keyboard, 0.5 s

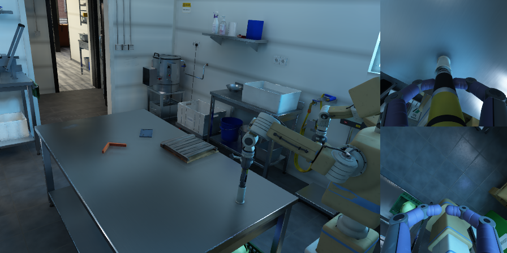R 892 804 1668, 0 100 1, 96 0 -28, 5, tips 0 -12 130, 0 10 130. L 325 768 1227, -1 100 0, 31 1 95, 25, tips 0 22 130, 0 -20 131. Base. Camera 894, 3 37 93, 100 -7 0

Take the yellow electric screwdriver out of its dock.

L> a2 r75 s1 x15 index 0 1 -1
